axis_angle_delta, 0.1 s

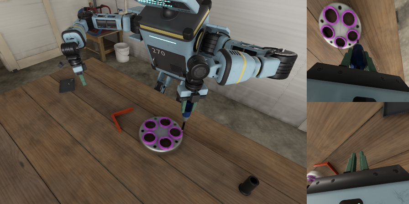R 485 -343 102, 1 20 -98, -53 -83 -18, 11. L 428 306 205, 1 0 -100, -71 71 0, 33. Base. Camera 962 460 713, -63 -39 -67, -56 83 4

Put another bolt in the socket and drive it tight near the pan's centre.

right position: 0.0 -5.6 -1.0; rotation: -0.16 0.16 -0.97 21.7
left position: 0.0 0.0 -0.3; rotation: -0.22 0.22 -0.95 0.1; gripper: 0.0
base: 0.0 0.0 0.0
